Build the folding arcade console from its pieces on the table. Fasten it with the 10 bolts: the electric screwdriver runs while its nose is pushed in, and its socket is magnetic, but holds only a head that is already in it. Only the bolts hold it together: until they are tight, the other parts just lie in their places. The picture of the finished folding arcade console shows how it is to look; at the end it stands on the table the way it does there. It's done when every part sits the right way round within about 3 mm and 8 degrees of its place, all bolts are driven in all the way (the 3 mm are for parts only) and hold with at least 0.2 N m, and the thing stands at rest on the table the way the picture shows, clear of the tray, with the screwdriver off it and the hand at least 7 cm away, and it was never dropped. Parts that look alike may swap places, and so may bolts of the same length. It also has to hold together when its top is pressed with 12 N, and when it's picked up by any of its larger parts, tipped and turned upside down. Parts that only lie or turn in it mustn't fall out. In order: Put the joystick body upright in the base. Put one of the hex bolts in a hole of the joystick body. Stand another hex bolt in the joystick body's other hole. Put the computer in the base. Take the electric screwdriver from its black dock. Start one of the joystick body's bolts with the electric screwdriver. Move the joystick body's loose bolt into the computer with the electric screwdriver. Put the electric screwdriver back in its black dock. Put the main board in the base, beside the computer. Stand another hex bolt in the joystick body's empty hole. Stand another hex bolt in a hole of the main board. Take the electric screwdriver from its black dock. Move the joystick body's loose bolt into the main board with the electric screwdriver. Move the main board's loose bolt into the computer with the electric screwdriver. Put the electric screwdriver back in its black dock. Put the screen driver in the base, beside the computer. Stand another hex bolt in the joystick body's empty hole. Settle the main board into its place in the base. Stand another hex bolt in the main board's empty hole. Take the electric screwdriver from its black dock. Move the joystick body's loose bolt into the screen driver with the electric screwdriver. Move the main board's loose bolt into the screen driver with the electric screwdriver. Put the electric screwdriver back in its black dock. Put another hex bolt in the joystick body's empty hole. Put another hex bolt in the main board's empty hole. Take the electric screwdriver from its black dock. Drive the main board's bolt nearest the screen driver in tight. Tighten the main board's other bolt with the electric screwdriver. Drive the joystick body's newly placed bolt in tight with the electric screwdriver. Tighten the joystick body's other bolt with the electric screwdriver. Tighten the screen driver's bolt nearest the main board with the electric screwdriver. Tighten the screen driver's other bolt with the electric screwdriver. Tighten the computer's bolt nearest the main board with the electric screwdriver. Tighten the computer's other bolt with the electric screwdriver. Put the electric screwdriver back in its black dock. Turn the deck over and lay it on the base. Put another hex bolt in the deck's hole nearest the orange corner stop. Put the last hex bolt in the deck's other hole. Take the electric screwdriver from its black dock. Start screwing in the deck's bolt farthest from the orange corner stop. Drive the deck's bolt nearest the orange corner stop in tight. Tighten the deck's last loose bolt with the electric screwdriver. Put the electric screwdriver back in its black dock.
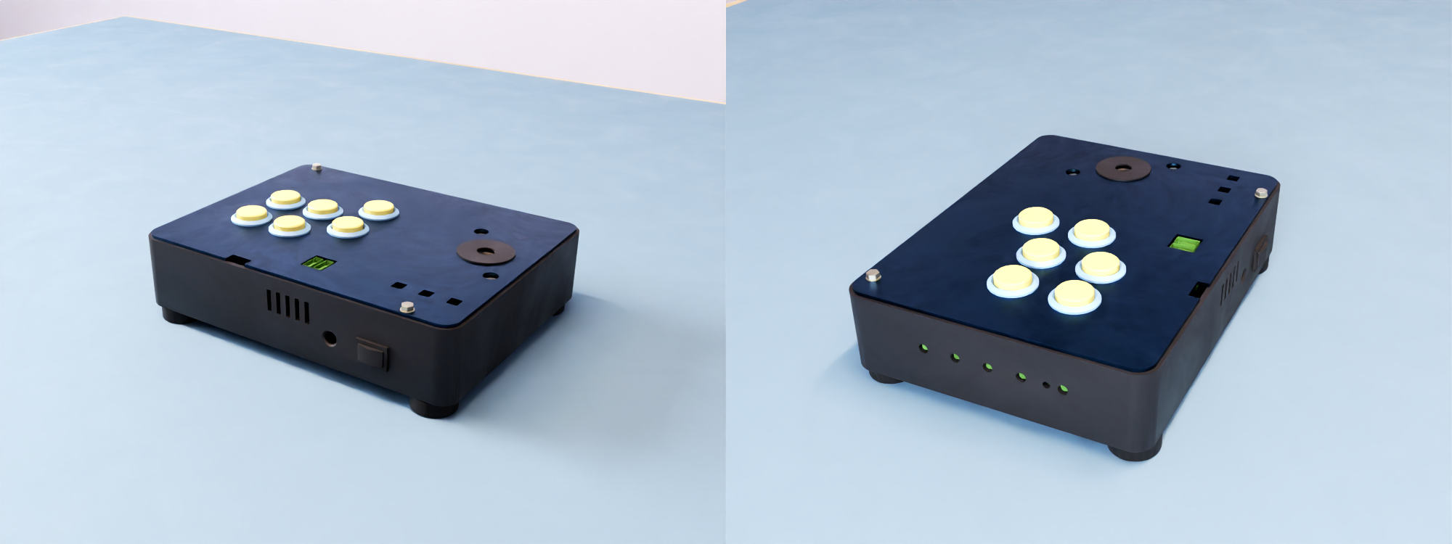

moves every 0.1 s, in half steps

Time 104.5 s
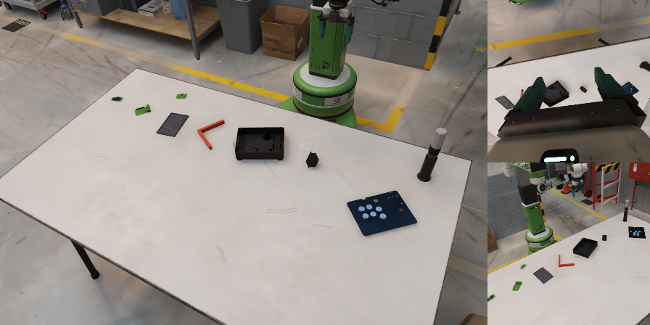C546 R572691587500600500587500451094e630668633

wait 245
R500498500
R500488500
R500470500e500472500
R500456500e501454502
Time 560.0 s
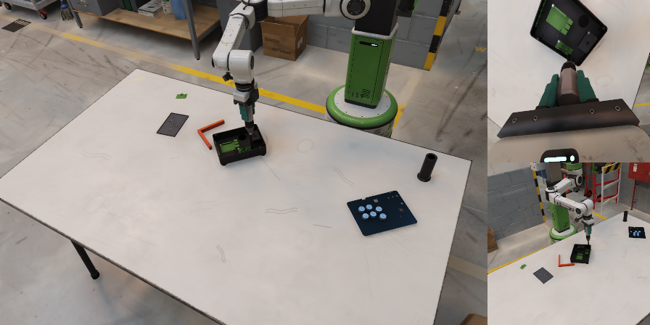C546 R486730528501600500551500586033e498662610

hold
hold
hold
hold
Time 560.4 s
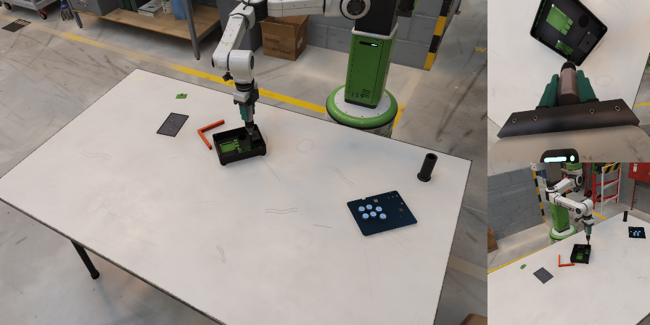C546 R486730528501600500551500586033e498662610

hold
hold
hold
hold
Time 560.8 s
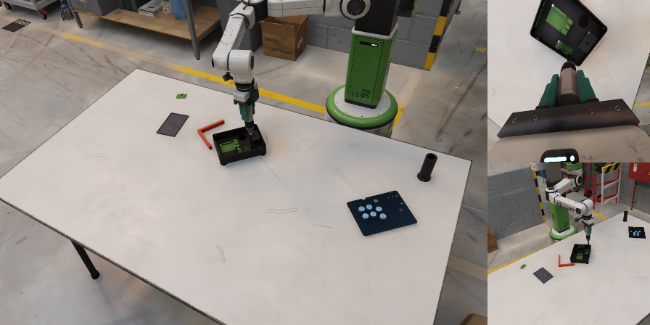C546 R486730528501600500551500586033e498662610

hold
hold
hold
hold
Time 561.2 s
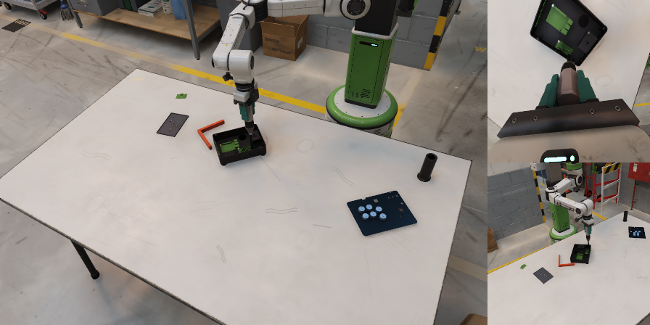C546 R486730528501600500551500586033e498662610

hold
hold
hold
hold
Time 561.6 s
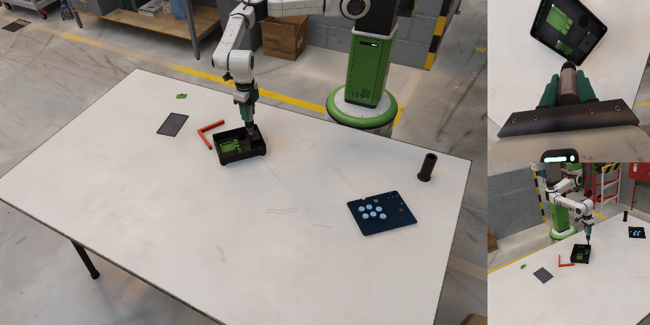C546 R486730528501600500551500586033e498662610

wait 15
R500502500
R502504499
R509502500500500504500
R517502498501500511500
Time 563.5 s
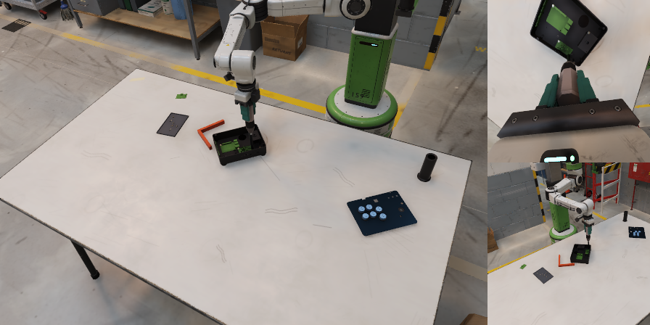C546 R487730528498600500551501586033e498662610

R528502497502500517500
R538504494503500523500
R545506495503500528500
R546510497504500529500
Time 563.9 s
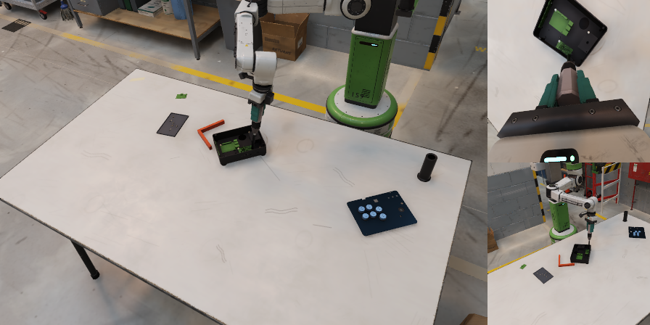C546 R495731527479598502550509586033e498657607

R546512497504500529500
R541514497503500528500
R533512499502500521500
R522510500501500515500
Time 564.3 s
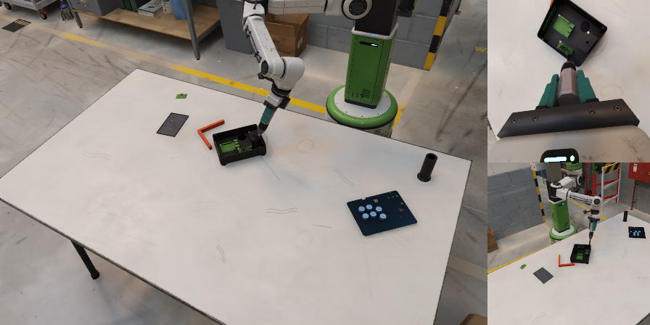C546 R503733527460592504547517587033e499653599

R511504499
R504500500
R503496501
R504494500
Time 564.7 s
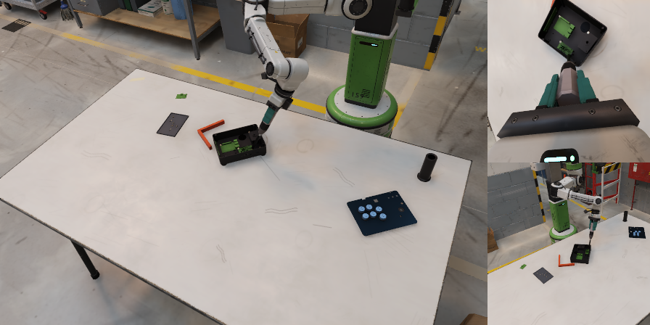C546 R504733527458591504547518587033e499653597

R506488499
R504480500
R497472499
R487466500501500497500
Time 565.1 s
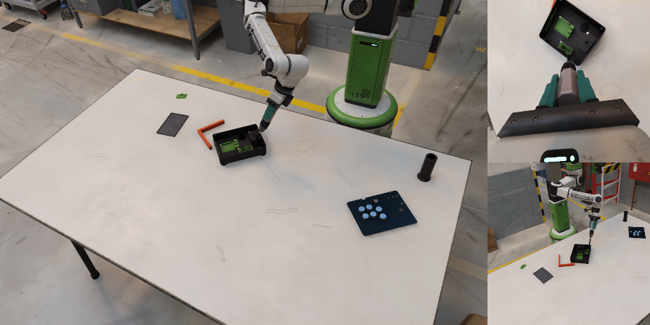C546 R504729527460591504547517587033e499651597

R472466503499500489500
R457468504496500484500
R446472505497500481500
R440474506498500479500
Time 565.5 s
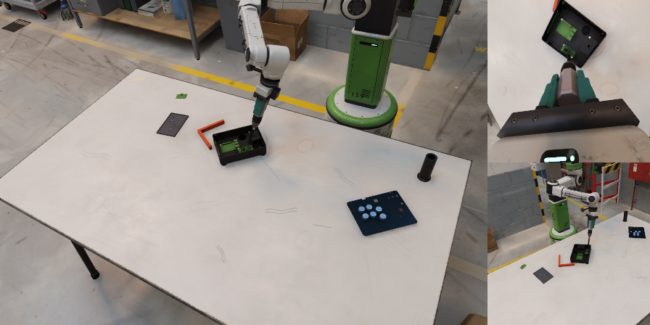C546 R495723527472596503549512587033e499650605

R430476508497500472500
R423478508496500471500
R428482505496500475500
R440486506497500481500
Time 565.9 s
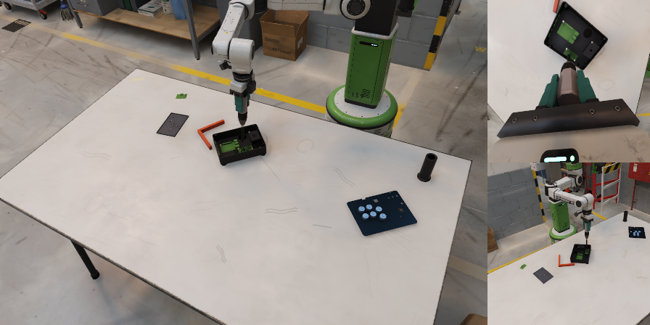C546 R480719529492600501550503586033e499653609

R455490505497500486500
R465494502499500489500
R478500500501500493500
R487506502500500496500
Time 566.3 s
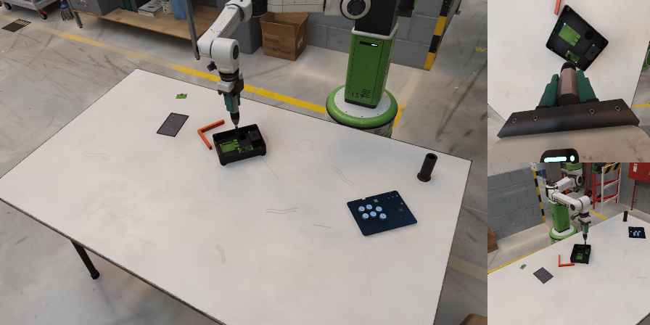C546 R473719529500600500550500586033e498656608

hold
hold
hold
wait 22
R500498500
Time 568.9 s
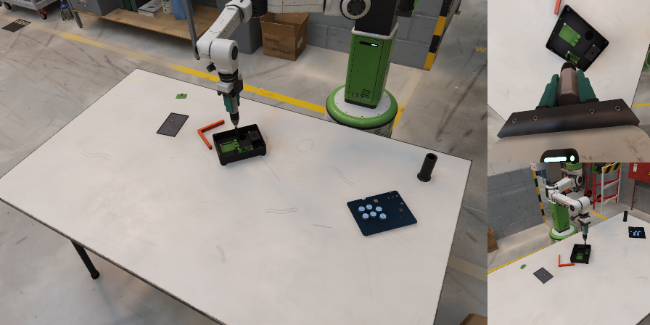C546 R473720529500600500550500586033e498656608

R497504499500492500500
R496514500500482500500
R496522502500474500500
R496526502500470500500
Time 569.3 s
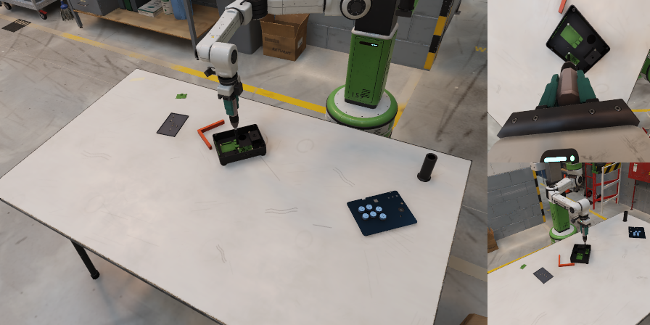C546 R472724529500600500537500593033e498658607

R496526502500476500500
R500522500500488500500
R501512502
R501504502
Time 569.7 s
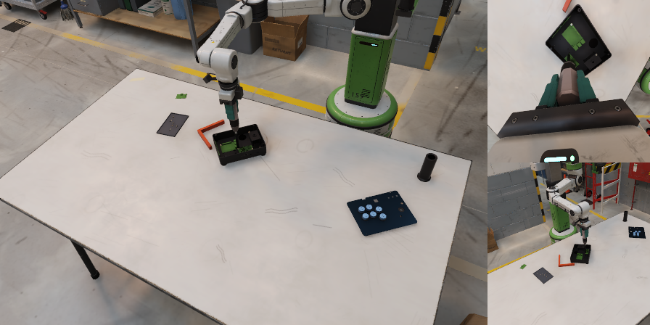C546 R472728530500600500530500596033e498661607

R501500502
R502500499
R502500499
hold
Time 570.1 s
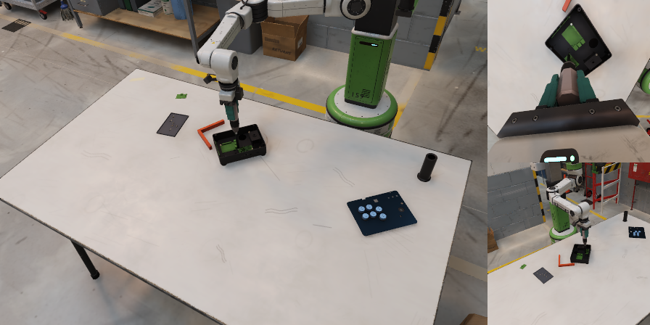C546 R472729530500600500530500595033e498661607

R500498500
R500498500
R501500502
R501500502500498500500
R500498500500486500500
